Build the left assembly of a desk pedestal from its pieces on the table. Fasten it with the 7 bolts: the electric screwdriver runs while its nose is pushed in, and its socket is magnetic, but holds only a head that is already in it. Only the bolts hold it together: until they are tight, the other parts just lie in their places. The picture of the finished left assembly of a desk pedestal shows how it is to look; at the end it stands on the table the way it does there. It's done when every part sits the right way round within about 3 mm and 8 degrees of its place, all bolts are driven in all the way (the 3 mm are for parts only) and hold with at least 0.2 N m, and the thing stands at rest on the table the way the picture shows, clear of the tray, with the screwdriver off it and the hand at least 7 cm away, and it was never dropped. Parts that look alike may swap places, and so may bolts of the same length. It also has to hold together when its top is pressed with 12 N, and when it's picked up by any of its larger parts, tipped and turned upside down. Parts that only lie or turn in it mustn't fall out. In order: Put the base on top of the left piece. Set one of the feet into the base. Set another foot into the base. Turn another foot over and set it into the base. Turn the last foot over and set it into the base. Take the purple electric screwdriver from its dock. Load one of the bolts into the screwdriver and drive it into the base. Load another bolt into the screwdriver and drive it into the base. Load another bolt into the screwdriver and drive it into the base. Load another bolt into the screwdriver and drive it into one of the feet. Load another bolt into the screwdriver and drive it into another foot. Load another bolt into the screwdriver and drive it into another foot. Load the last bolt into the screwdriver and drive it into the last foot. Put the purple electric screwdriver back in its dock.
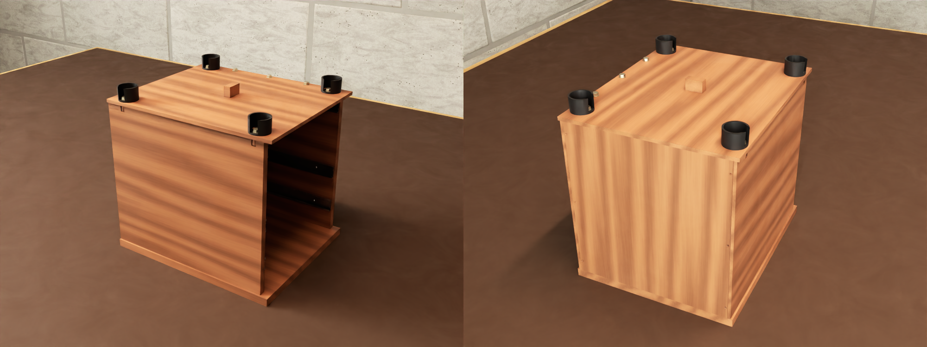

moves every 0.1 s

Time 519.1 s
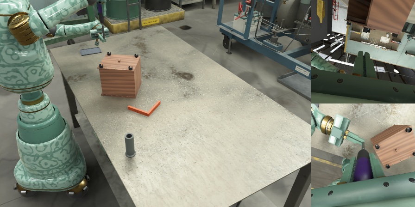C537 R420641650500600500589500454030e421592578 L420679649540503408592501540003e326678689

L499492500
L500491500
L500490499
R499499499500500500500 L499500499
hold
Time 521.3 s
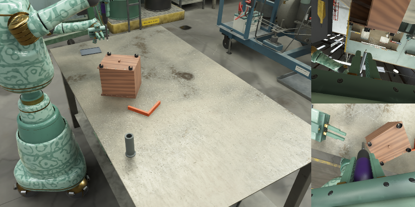C537 R428639639500600500586501450030e427591567 L413680659539505408592501539012e321675694

R529506459500505500500 L469502528512500505500
R529507460499505500500 L467501526512500505500
R530508460499505500500 L467499524512500505500
R530508460500505500500 L468498523512501505500e473482518
R529507460500505500500 L468498524512501505500
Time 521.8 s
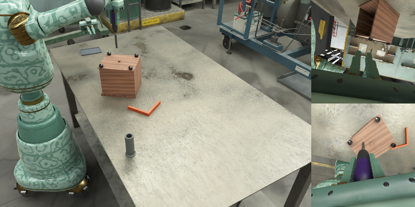C537 R444643619500600500582501442030e433595547 L397680673538528412592500540012e305667706

R528505459500505500500 L467498525512501505500
R528505460499505500500 L467499525512501506500
R528506460499505500500 L468499524512500506500
R527506462500504500500 L471498521511500505500
R524505464500504500500 L474498518509501504500
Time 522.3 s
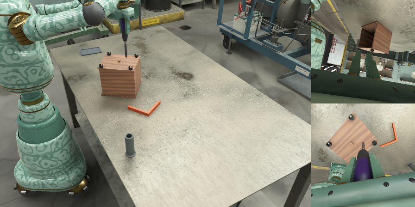C537 R459647598499600500576501435030e435599530 L381680685535549420592501540012e291654713

R518503473500503500500 L480498513507501503500
R512502483500502500500 L486499509505501502500
R506500492 L493500505
R502499497
hold
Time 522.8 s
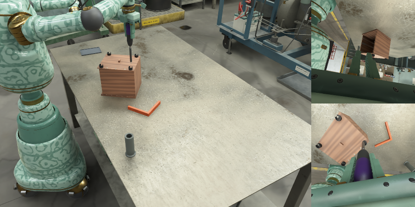C537 R464649590499600500574501433030e434601524 L375680690532556424592501539012e287648715

hold
hold
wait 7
R499500499
R498502499
R498504499500500499500
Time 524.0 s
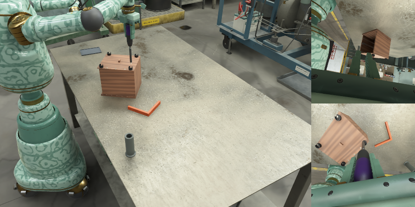C537 R464649590499600500574501433030e434601524 L375680690532556424592501539012e287649715

R497504499
R497504498
R497504498500500499500
R498504498
R498503499
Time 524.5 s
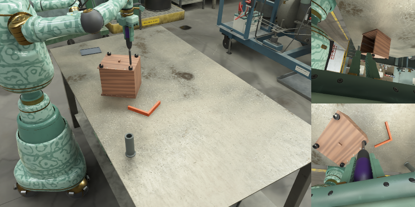C537 R463652589501600500574499433030e434603523 L375680690532556424592501539012e287649715

R498503499
R498504499
R499504499
R499504499
R499504500
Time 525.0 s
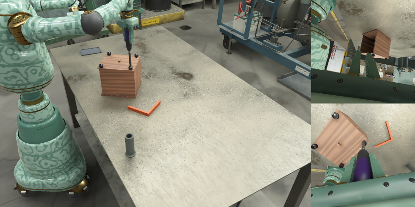C537 R463655589501600500574500433030e434604522 L375680690532556424592501539012e287649715

R500504500
R500504500500500499500
R499499500500500500500
hold
R500499500500500500500
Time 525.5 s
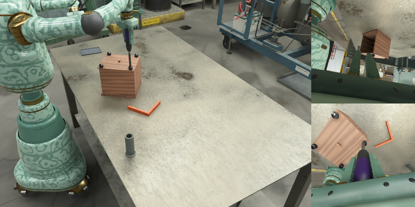C537 R463656589501600500574500433030e435604522 L375680690532556424592501539012e287649715

hold
hold
hold
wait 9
R501499500
hold
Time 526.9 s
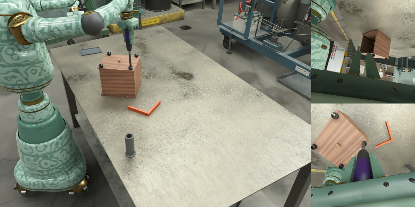C537 R463656589501600500574499433030e435605522 L375680690532556424592501539012e287649715

R501500500
R500500500500500499500
hold
R499500500
hold
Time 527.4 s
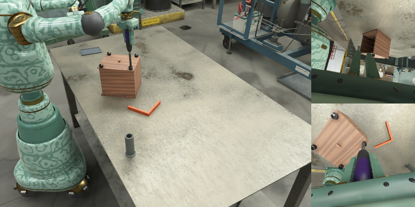C537 R463656589501600500574499433030e435605522 L375680690532556424592501539012e287649715

R499500499
hold
R500500499
hold
R500500500
hold
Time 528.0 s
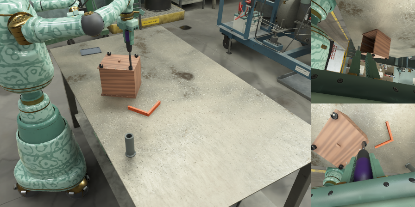C537 R463657589501600500574499433030e435605522 L375680690532556424592501539012e287649715

hold
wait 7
R500502500
R500504500
R500505500
R500506499
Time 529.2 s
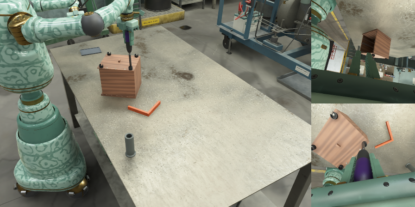C537 R463658589501600500574499433030e435606522 L375679690532556424592501539012e287649715

hold
R501504499
hold
hold
hold
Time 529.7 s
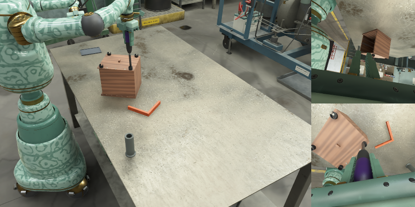C537 R463658589501600500574499433030e435606522 L375680690532556424592501539012e287649715

hold
hold
hold
hold
hold
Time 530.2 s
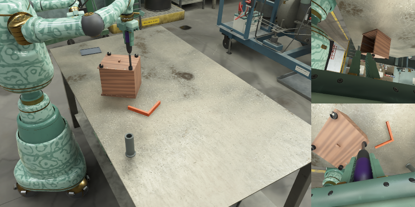C537 R463658589501600500574499433030e435606522 L375680690532556424592501539012e287649715

R501504499
hold
R501504500
hold
hold
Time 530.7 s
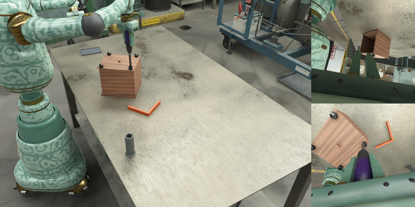C537 R463658589501600500574499433030e435606522 L375679690532556424592501539012e287649715

hold
hold
hold
R500504499
hold
